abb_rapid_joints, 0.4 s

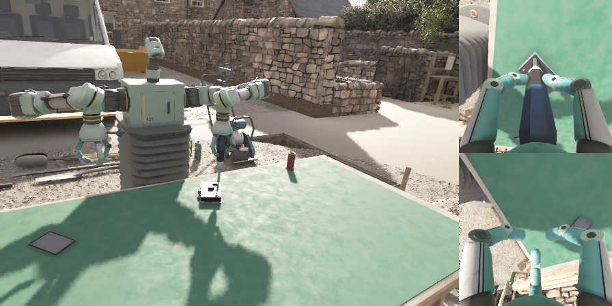R joints 98 63 -83 113 -126 127 -121, 428 -335 201, 0 0 -100, 61 -79 0, 36, tips 0 -26 133, 22 13 133, -22 13 133. L joints 108 40 -101 116 -109 101 91, 441 169 178, 2 -1 -100, 66 76 1, 26, tips 0 21 144, 17 -10 144, -18 -11 144. Torso joints 282. Base. Camera 1522 -455 650, -80 49 -35, 50 86 7
T_ROB_R: MoveAbsJ [98.3,62.8,-82.8,113.2,-126.1,127.2,-121.3], vmax, fine, tool0;
T_ROB_R: g_MoveTo 35.9;
T_ROB_R: Set_thumb [0.0,-26.1,132.6];
T_ROB_R: Set_index [22.4,13.2,132.8];
T_ROB_R: Set_middle [-22.2,13.2,132.6];
T_ROB_L: MoveAbsJ [108.4,40.0,-101.1,115.6,-109.5,101.2,91.3], vmax, fine, tool0;
T_ROB_L: g_MoveTo 25.8;
T_ROB_L: Set_thumb [0.0,21.3,144.1];
T_ROB_L: Set_index [17.4,-10.2,143.6];
T_ROB_L: Set_middle [-18.0,-11.2,143.8];
Set_torso [281.7];
Set_base [0.0,0.0,0.0];

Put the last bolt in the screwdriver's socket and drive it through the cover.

T_ROB_R: MoveAbsJ [98.2,62.6,-82.9,112.8,-126.1,127.2,-121.4], vmax, fine, tool0;
T_ROB_R: Set_thumb [0.0,-26.0,132.6];
T_ROB_R: Set_index [22.5,13.3,132.7];
T_ROB_R: Set_middle [-22.3,13.3,132.6];
T_ROB_L: MoveAbsJ [106.4,39.6,-102.0,115.4,-110.8,100.0,92.0], vmax, fine, tool0;
T_ROB_L: g_MoveTo 11.1;
T_ROB_L: Set_thumb [-2.0,-0.5,132.2];
T_ROB_L: Set_index [-13.5,0.0,122.7];
T_ROB_L: Set_middle [17.0,8.8,114.8];
Set_base [0.0,0.1,0.0];
